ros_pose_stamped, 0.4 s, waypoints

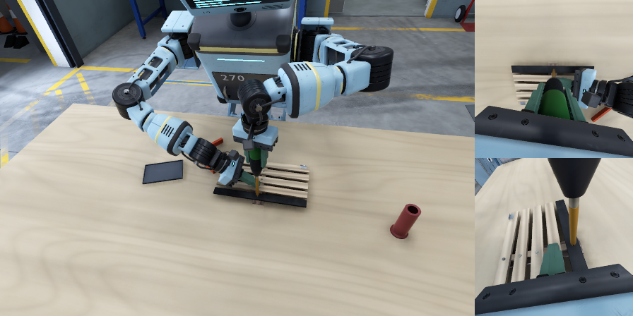R 488 106 39, 0 81 -59, 100 -1 0, 0. L 525 118 191, 1 0 -100, -23 -97 0, 37. Base. Camera 1078 236 767, -68 -21 -70, -23 97 -7
right_pose: {position: {x: 0.4875, y: 0.1063, z: 0.0394}, orientation: {x: -0.632, y: -0.627, z: -0.322, w: 0.321}}
right_gripper: {position: 0.0000}
left_pose: {position: {x: 0.5247, y: 0.1182, z: 0.1905}, orientation: {x: 0.993, y: -0.114, z: 0.004, w: 0.000}}
left_gripper: {position: 0.0367}
base: {forward: 0.0000, left: 0.0000, turn_left: 0.000}

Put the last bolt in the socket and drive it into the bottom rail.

right_pose: {position: {x: 0.4878, y: 0.1062, z: 0.0329}, orientation: {x: -0.632, y: -0.627, z: -0.322, w: 0.321}}
right_gripper: {position: 0.0001}
left_pose: {position: {x: 0.5247, y: 0.1182, z: 0.1888}, orientation: {x: 0.994, y: -0.114, z: 0.004, w: 0.000}}
left_gripper: {position: 0.0000}
base: {forward: 0.0001, left: 0.0002, turn_left: 0.000}
